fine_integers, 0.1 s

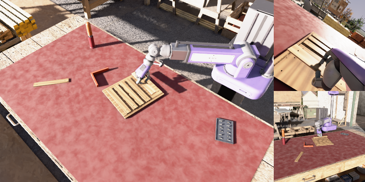R 502 -417 45, -4 11 -99, 97 -24 -7, 8, tips 17 27 104, 18 68 105, 7 33 77, -9 30 69, -18 31 62. Base. Camera 1235 149 1092, -48 -41 -77, -65 76 0
50177,-41746,4493,-23869,-18625,-493,848,1739,2713,10449,1756,6785,10467,690,3337,7702,-859,2968,6940,-1750,3064,6164,0,0,0

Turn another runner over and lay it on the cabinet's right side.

50261,-41358,3629,-23734,-18988,-659,0,1738,2918,10351,1861,6400,10275,687,3362,7661,-889,2973,6835,-1605,3089,6188,2,25,0
